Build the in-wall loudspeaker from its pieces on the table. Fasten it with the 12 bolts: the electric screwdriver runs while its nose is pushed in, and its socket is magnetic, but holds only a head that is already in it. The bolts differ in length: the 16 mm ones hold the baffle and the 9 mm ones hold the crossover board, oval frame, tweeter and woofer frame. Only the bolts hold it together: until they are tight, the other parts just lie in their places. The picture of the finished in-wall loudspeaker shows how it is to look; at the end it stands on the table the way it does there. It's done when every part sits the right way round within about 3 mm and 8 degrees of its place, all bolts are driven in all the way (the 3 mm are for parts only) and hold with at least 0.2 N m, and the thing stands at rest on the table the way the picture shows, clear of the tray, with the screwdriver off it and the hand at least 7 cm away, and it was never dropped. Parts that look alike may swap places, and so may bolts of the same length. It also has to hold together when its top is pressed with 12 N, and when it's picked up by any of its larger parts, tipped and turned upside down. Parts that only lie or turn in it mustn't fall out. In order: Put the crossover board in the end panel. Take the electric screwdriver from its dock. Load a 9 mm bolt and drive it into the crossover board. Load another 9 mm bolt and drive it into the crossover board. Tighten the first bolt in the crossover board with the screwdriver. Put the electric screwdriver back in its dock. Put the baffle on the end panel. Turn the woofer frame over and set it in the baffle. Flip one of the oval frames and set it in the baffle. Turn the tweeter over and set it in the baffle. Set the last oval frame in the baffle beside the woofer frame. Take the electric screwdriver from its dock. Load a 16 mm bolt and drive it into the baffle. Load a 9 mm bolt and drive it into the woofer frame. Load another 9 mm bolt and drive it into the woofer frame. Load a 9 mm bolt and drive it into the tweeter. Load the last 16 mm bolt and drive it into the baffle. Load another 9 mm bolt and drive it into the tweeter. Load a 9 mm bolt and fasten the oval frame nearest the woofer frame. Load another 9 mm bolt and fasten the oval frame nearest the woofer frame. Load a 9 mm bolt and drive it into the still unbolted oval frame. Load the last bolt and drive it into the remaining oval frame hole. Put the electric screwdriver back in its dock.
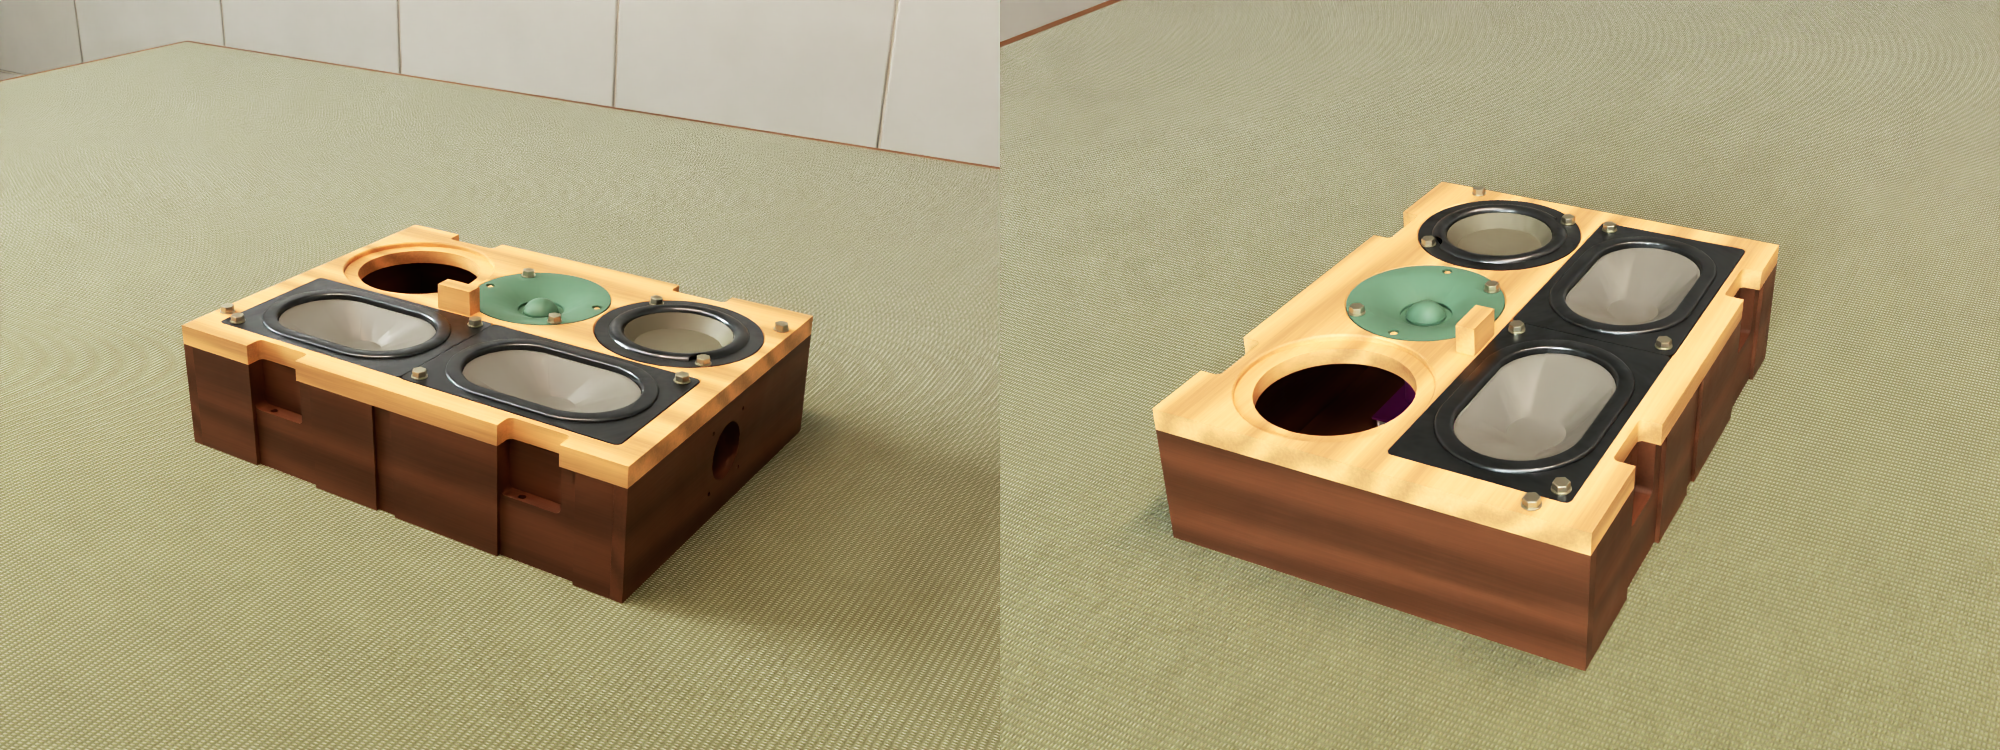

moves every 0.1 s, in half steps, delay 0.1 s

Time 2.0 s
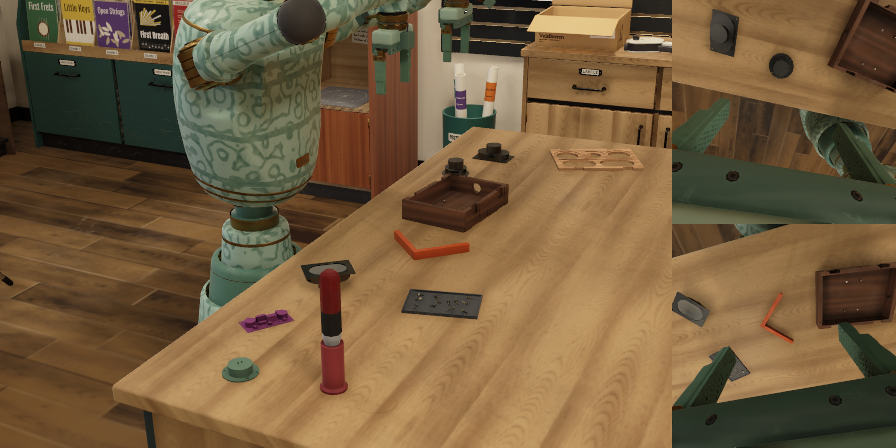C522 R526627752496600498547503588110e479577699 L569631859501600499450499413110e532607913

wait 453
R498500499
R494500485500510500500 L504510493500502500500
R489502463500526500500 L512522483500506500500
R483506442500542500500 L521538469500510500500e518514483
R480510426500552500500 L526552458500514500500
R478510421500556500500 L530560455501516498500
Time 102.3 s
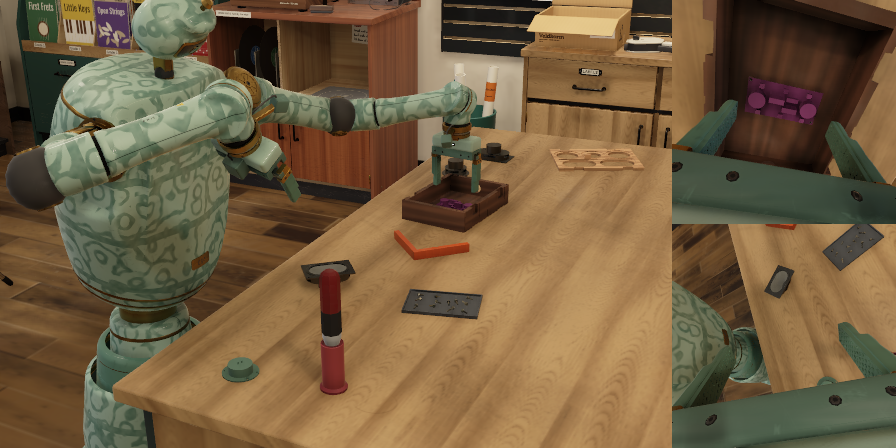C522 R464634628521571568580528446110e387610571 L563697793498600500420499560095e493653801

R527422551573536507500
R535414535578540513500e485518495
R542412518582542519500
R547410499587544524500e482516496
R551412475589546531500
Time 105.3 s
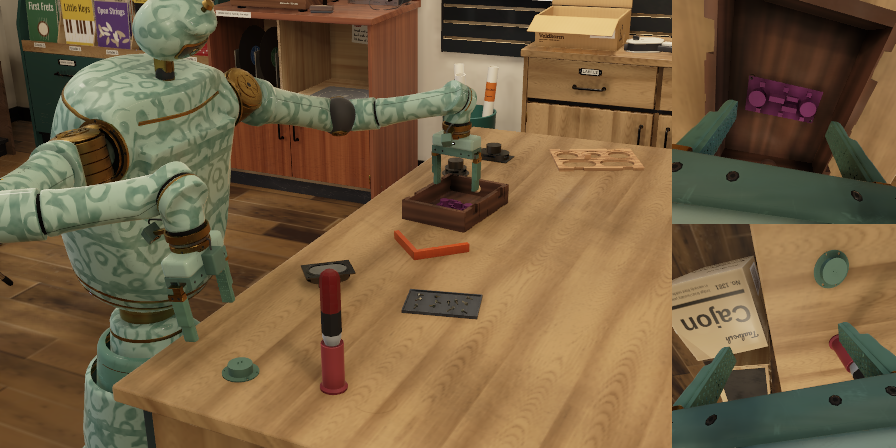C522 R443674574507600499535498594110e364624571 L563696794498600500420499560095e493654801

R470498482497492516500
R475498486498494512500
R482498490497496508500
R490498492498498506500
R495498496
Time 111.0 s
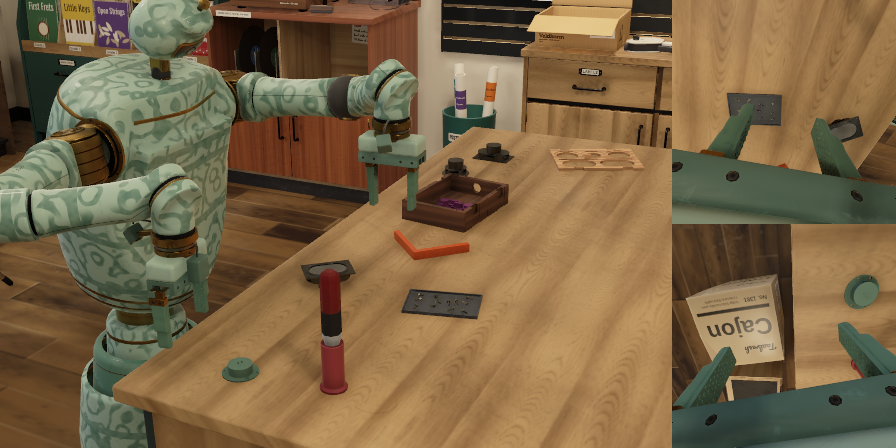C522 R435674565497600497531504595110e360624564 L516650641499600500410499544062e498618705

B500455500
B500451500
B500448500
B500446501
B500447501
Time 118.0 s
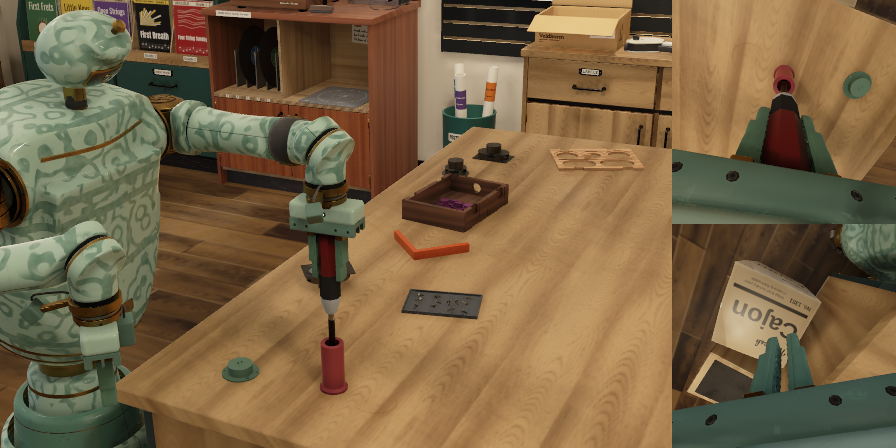C522 R420678527498600498461501592006e347625515 L489657593499600499410499543031e473621659

R536514531501426498500 L494440504500492500500
R537514533503420499500 L491454510500484500500
R539514534503418499500 L487468515500468500500
R540514532503418499500 L482476517500452500500
R539516534503418497500 L477482520500444500500
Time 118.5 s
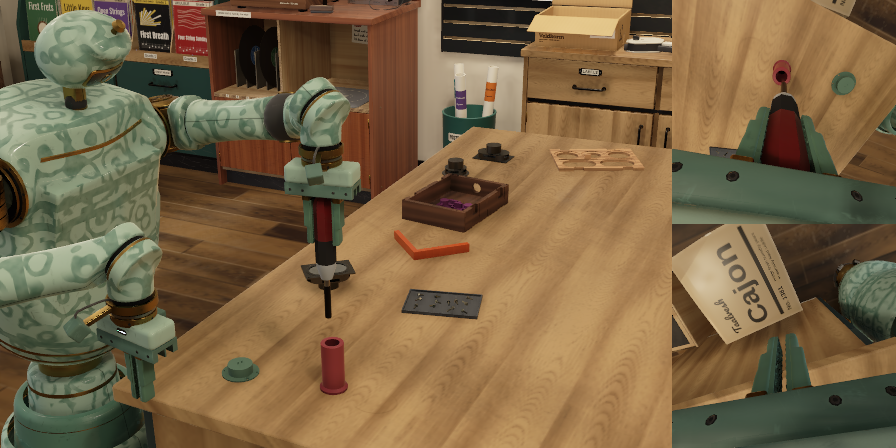C522 R429682536500600499414501551006e357629516 L488645594499600499405499531031e473613661

R537514533503418497500e544514508 L476484522500444500500
R539514534503416497500 L476484522500444500500e508476526
R537512533503420497500 L476482522500446500500
R534514530503424497500 L479486518501446503500
R530508525503432497500 L482486517499450502500
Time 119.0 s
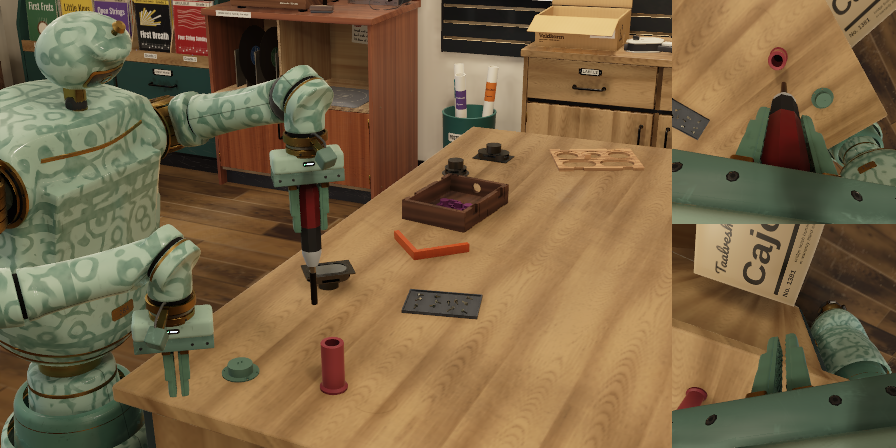C522 R438686546501600503403502476006e370634518 L481642599500600499402500480031e476606668

R516506516501458498500 L485490512500468500500
R508500507 L491492508
R501500503
hold
hold
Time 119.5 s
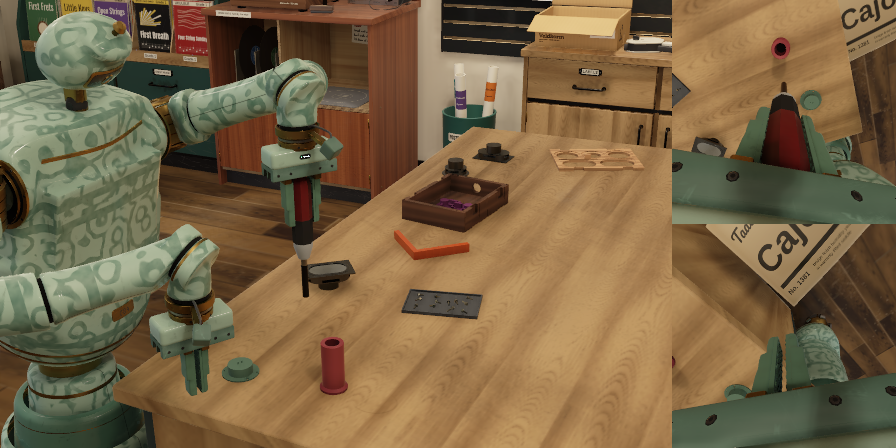C522 R441687550502600504416503447006e375637520 L479640601500600499410499457031e476602671

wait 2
B500501501
B501508505
B503517510
R503498505500500500500 B505528516
B507538523
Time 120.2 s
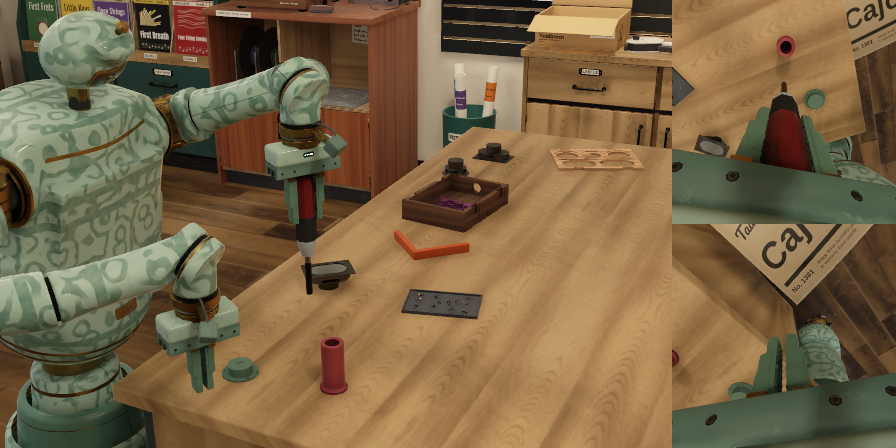C522 R446687555502600504417504445006e383637526 L482640607500600499411500455031e479602680

B508546528
R501496504 B509552532
B510559535
B510564538
B511567540
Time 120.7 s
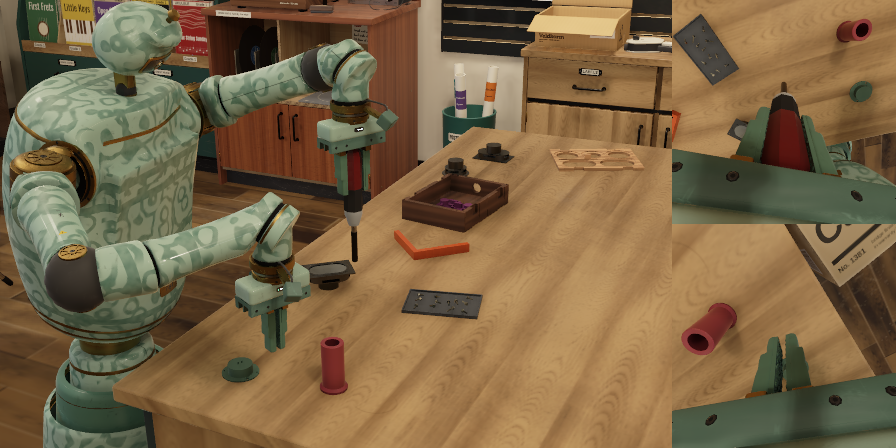C522 R474687589501600505423504436006e417637554 L504640644500600499416499445031e493602719

B511567540
B510566539
B510563538
B510559535
B509554532
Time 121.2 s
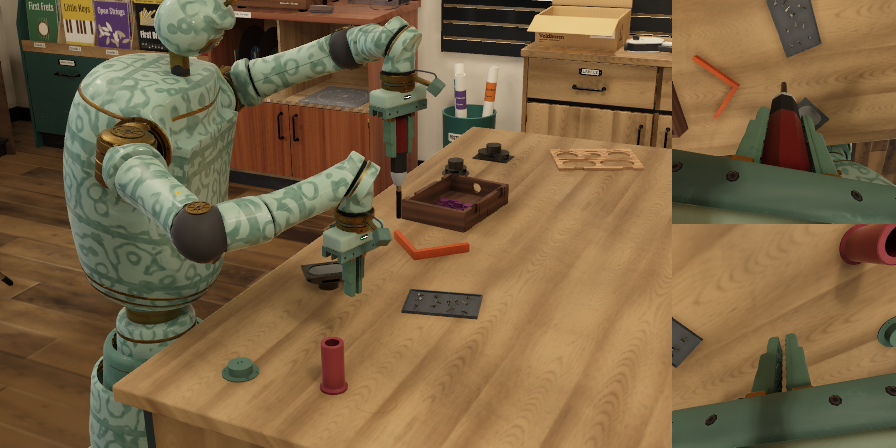C522 R501687632500600505433504426006e445637585 L524640691500600499424499435031e502602758

B508546528
B507538523
B505528517
B503518511
hold
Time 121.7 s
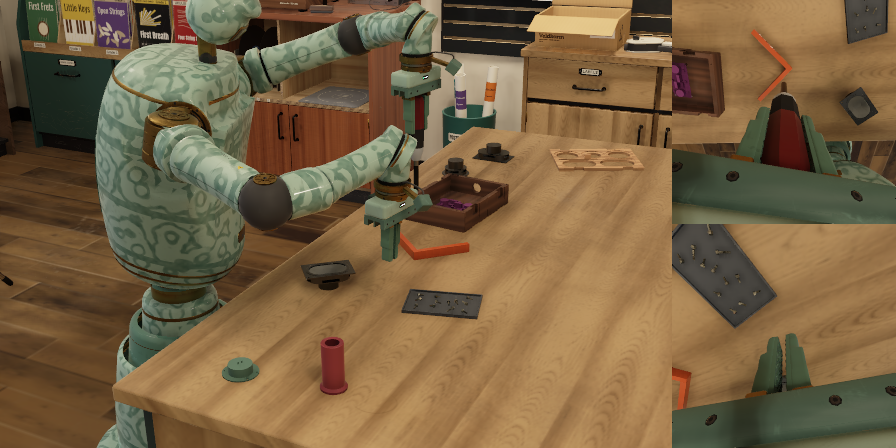C522 R518687666500600504440503420006e467637615 L534640727500600498431499427031e506602793

hold
hold
hold
hold
hold
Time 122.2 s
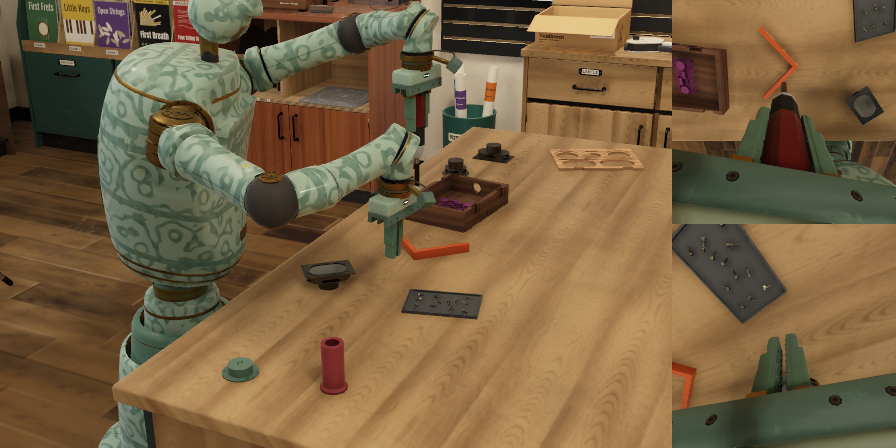C522 R518687667500600505441504420006e467637615 L534640728500600499432499427031e506602793

hold
hold
hold
hold
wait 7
R506504500 L497502503
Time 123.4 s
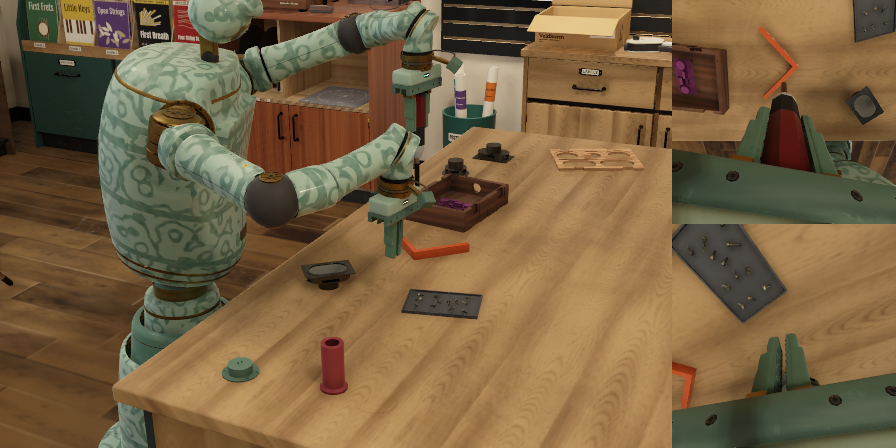C522 R518687667500600505441504420006e467637615 L534640728500600499432499427031e506602793

R523514499 L497512508
R547526499 L497520508500498500500
R568538497 L498522506
R568548497 L497518501
R549554497 L498510499
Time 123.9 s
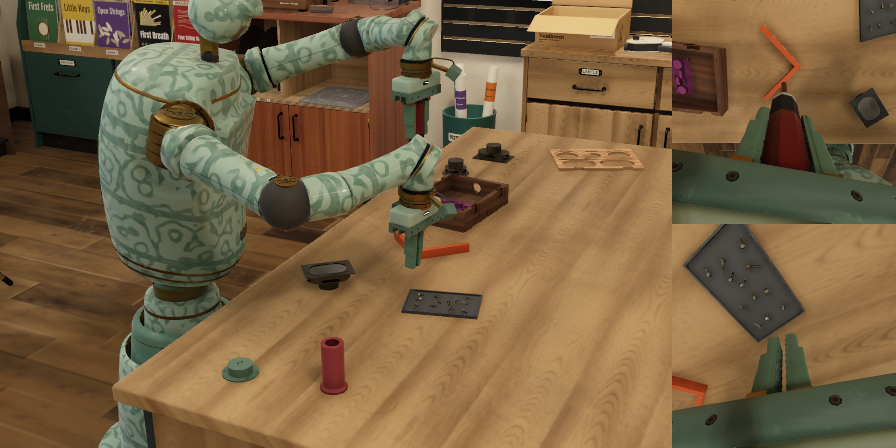C522 R530694667499600505441503420006e472641621 L534645730500600499432499426031e506604795

R526556498 L498502499
R511548499
R502534501
R500520500501498498500
hold
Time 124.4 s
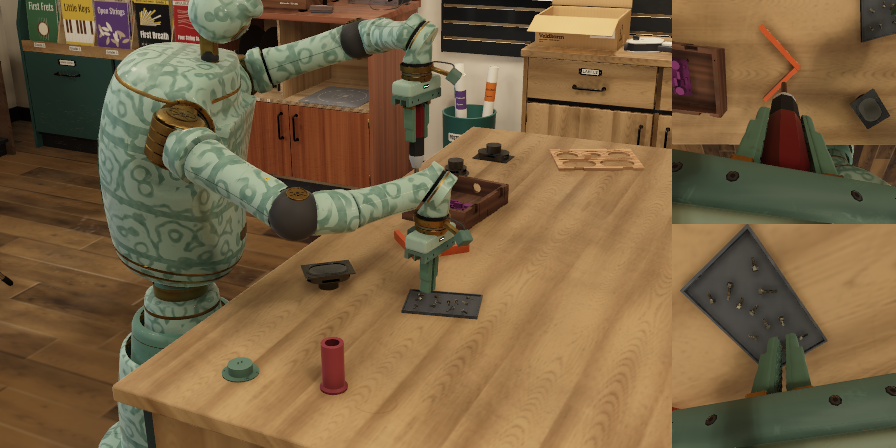C522 R535707666500600505441504419006e475649627 L534646729500600499432499427031e507606795

R498500499
hold
hold
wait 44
R498502499
R498514499498502499500
